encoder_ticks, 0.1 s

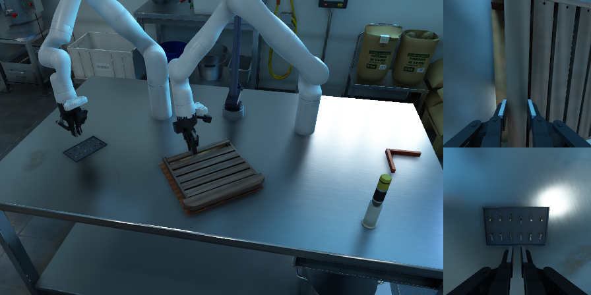R joints -64 35 -34 113 30 40 73, 362 -583 86, 0 0 -100, 88 -47 0, 11. L joints 67 47 9 85 7 52 -13, 354 -104 60, 14 15 -98, 78 60 20, 30. Camera 1415 218 914, -78 -15 -61, -19 98 0
1320,2447,1661,3338,2388,2506,2883,11,2814,2583,2145,3019,2123,2636,1900,30

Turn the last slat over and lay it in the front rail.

1320,2447,1661,3338,2388,2506,2883,11,2812,2585,2144,3014,2122,2639,1901,21
